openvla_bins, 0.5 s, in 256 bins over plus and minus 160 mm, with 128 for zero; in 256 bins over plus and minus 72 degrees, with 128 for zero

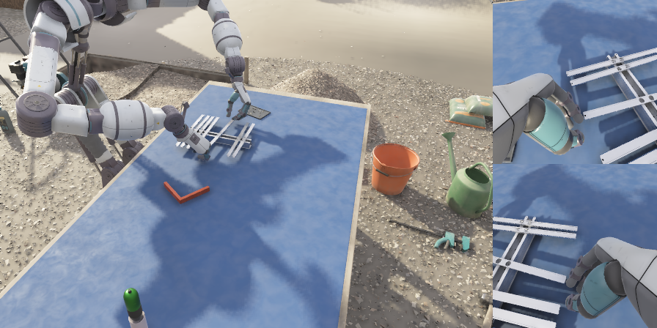R -208 -53 1631, -15 34 93, 85 52 -6, 12, tips 21 42 153, 34 74 155, 9 74 155. L -71 -244 1895, -50 83 25, -85 -53 6, 12, tips 22 -41 153, 34 -74 155, 9 -74 154. Base. Camera 968, 2 -81 -59

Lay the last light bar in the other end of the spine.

129 127 130 128 128 128 28 128 128 128 128 128 128 128 128 128 127 130 126 128 128 128 27 128 128 128 128 128 128 128 128 128 128 128 128
